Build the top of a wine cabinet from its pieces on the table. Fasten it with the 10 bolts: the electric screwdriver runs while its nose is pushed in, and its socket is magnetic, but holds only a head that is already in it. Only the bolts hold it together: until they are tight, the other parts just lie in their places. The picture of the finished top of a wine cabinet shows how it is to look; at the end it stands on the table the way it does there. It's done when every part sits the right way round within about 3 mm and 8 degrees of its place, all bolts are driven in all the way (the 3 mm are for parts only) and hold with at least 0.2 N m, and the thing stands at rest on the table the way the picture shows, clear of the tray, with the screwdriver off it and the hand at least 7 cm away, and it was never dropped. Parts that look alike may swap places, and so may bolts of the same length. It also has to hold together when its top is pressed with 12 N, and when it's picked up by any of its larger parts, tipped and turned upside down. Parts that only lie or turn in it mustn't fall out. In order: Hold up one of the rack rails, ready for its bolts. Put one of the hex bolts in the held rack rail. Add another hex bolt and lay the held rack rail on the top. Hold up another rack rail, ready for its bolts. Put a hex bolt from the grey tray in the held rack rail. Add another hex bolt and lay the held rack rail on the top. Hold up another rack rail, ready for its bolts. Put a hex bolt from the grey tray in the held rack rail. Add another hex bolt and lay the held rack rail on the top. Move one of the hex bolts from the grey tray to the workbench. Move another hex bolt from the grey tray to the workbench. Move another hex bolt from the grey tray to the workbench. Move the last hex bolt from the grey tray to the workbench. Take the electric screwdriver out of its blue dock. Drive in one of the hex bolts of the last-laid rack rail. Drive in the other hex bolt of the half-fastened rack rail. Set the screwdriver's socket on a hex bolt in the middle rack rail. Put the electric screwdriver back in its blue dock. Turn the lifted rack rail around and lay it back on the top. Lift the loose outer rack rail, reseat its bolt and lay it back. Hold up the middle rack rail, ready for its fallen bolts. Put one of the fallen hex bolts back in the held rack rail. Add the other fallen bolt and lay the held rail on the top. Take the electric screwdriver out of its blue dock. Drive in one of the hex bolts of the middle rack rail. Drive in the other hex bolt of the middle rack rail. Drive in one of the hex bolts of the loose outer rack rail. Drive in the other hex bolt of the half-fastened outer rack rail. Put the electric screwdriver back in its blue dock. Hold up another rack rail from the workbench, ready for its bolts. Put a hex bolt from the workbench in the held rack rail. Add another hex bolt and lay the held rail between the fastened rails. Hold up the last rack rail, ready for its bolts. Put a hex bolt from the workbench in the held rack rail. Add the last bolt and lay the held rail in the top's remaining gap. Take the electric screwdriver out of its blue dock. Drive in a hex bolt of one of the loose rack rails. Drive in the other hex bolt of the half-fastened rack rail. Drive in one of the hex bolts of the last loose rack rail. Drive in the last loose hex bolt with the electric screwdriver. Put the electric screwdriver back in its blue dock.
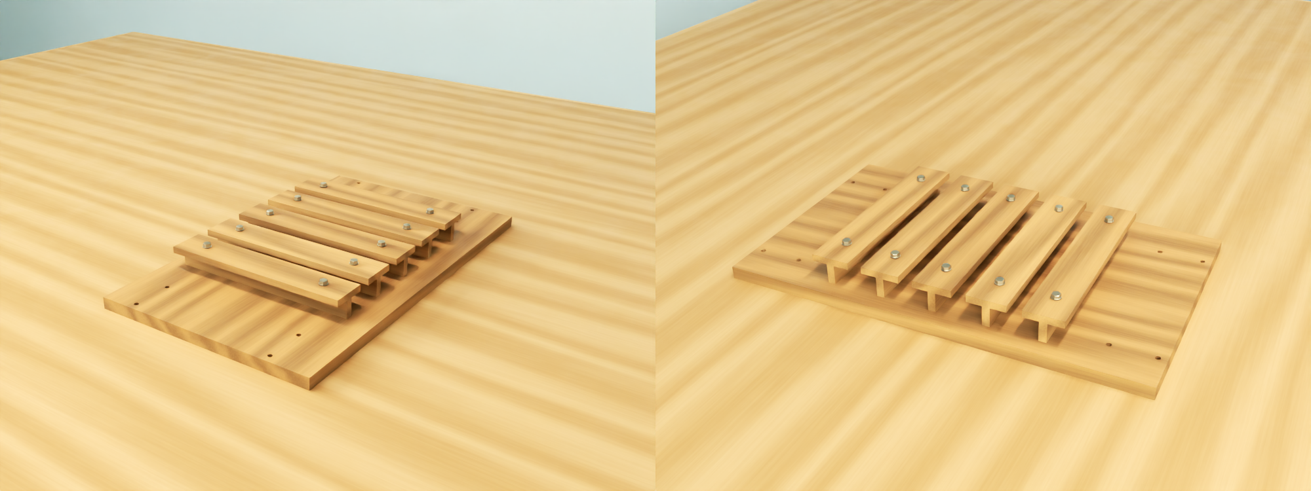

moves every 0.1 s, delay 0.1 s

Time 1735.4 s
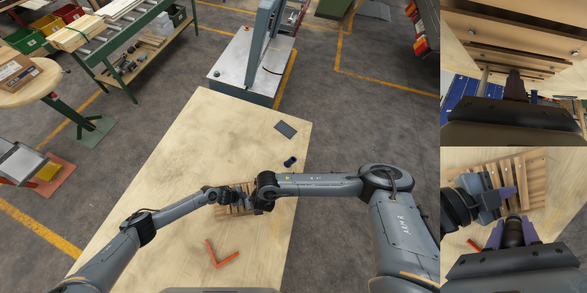C564 R539697263499600500599501513035e606598269 L541722277565576509487500599000e430643240 E500564

Re505513490
hold
R500505499
hold
